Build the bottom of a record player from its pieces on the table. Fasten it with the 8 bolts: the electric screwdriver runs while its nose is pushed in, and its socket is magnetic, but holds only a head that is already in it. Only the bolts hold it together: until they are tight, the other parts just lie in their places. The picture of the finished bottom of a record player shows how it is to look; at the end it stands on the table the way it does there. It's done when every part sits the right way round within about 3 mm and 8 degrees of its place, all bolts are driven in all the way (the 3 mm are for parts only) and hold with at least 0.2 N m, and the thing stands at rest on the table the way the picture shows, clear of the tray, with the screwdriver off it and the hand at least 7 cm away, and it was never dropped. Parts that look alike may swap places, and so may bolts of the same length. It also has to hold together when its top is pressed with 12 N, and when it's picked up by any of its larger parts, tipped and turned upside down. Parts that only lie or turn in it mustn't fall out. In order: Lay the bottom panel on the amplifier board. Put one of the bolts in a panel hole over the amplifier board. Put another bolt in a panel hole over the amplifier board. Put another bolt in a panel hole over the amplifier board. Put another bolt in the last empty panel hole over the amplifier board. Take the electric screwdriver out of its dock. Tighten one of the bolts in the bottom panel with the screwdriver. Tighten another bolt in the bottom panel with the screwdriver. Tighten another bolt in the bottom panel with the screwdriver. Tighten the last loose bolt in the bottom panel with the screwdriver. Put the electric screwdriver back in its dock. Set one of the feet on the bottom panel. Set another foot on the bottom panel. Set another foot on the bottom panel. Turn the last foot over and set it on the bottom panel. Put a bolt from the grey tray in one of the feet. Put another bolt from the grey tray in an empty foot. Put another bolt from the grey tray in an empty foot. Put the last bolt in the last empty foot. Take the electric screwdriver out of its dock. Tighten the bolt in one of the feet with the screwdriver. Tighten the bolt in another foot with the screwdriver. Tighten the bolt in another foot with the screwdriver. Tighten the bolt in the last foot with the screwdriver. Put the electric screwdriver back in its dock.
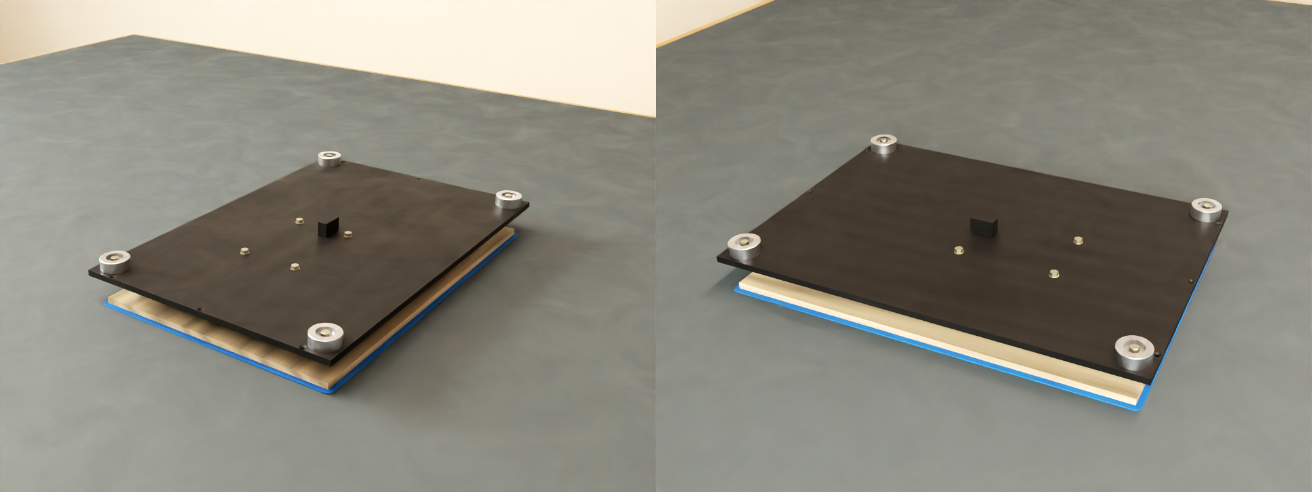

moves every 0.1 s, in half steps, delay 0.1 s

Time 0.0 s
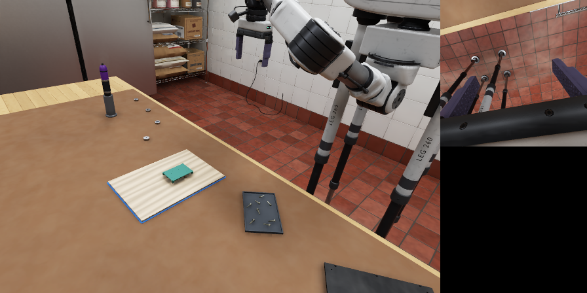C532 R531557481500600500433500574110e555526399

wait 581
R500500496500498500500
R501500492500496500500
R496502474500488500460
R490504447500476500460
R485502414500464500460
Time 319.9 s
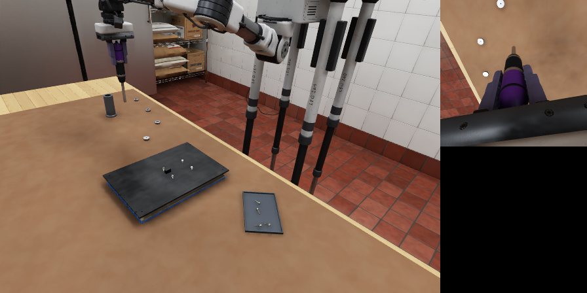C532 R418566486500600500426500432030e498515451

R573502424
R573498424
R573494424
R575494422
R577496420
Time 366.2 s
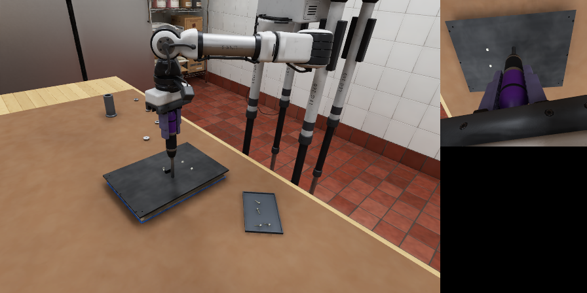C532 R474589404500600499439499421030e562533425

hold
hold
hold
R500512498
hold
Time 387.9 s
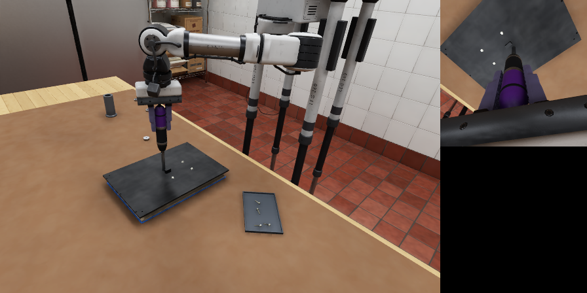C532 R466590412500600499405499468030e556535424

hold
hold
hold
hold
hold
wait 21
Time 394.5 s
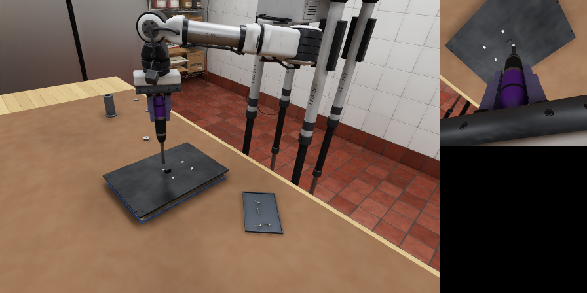C532 R466581413500600499405500468030e555530425

R455442558
R444456576
R437476585
R434490589
R437496587
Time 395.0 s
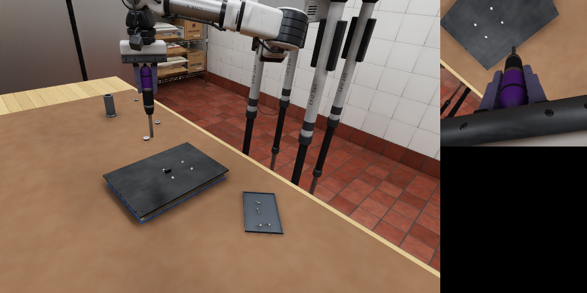C532 R453568428501600499405500468030e543522428

R437496587
R436498589
R436502591
R436502591
R436500593
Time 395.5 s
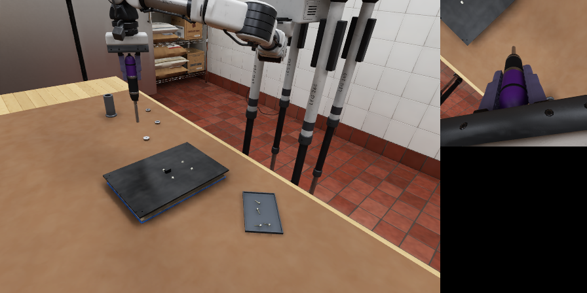C532 R436567451501600499405500468030e524521433

R434498593
R434496591
R437496587
R439496587
R438496589
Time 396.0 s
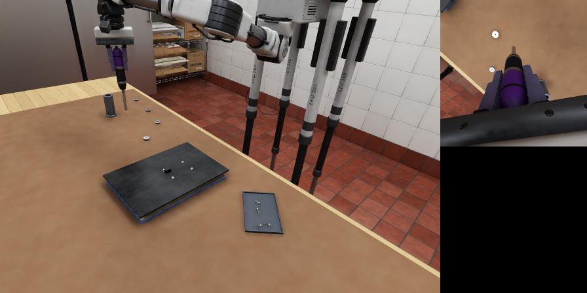C532 R419568475501600499405501468030e503520444

R436498589
R437498585
R437498583
R437498585
R438498589
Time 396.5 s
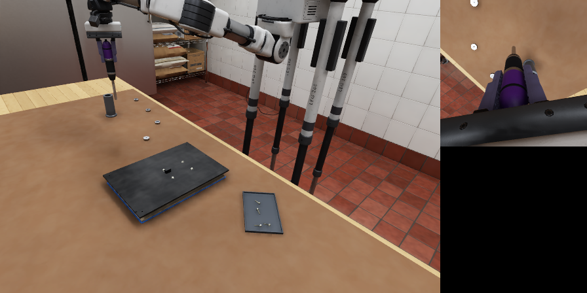C532 R402567497501600499405501468030e484521463

R443498586
R450498572
R464500551
R479506530
R491512513
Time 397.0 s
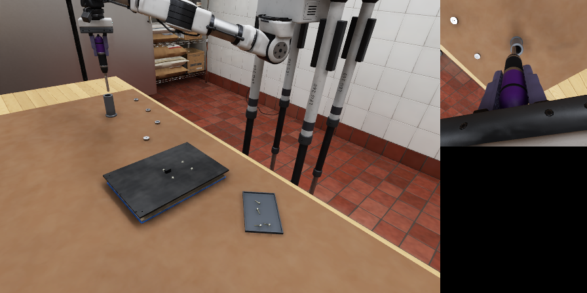C532 R389567517501600499405501468030e471524486

R498514504
hold
hold
hold
hold
hold
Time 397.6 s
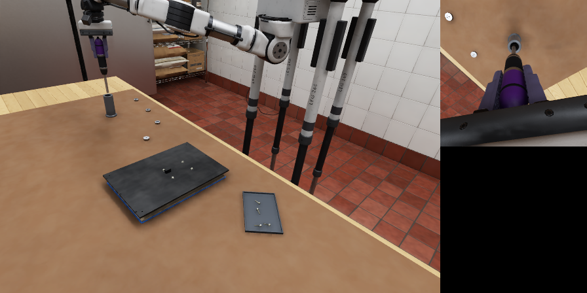C532 R387570518501600499405500468030e470525487

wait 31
R500502500
R500506500
R498516500
R498530498
R498548498
R502560498
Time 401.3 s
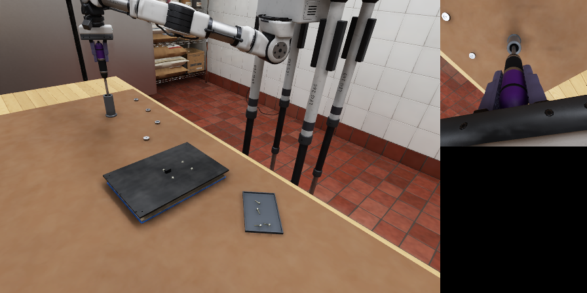C532 R387575518501600499405500468030e470527487

R502564500
R500562500
R500556502
R502550502
R502536502
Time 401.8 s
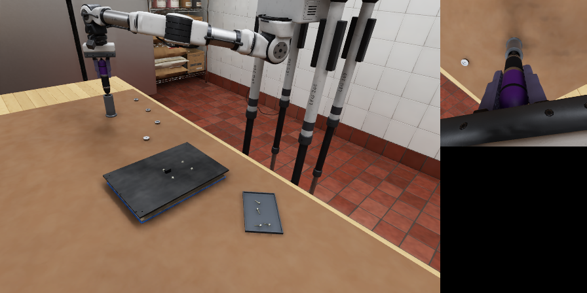C532 R387591518501600499405500468030e470534483

R500518500500500500519
R500508500
hold
hold
hold
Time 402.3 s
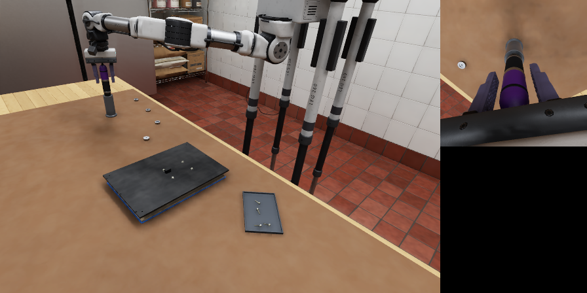C532 R387595518501600499405500468049e470537482

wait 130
R500492500
R500482500
R500462500
R500446500
R500434502
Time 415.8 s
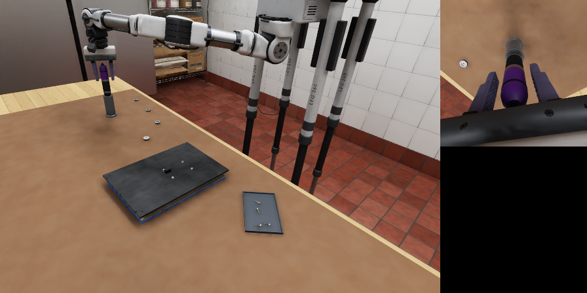C532 R387591518501600499405501468049e470535483

R500432504
R498434504
R498440502502500502500
R500456500
R500474498
